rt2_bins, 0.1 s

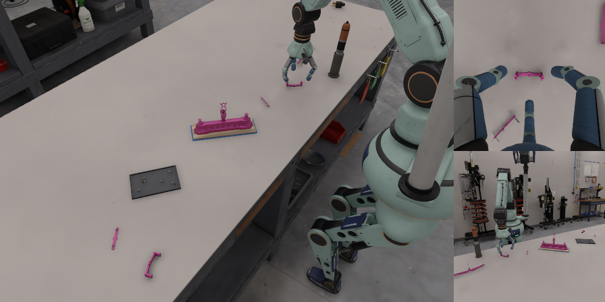R 437 -187 63, -1 0 -100, 98 20 -1, 84, tips 0 -50 147, 43 25 147, -43 25 147. Base. Camera -49 891 836, 42 -54 -73, -79 -61 -1

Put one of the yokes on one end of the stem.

0 129 127 126 128 128 128 104 128 128 128 128 128 128 128 128 128 128 128 128
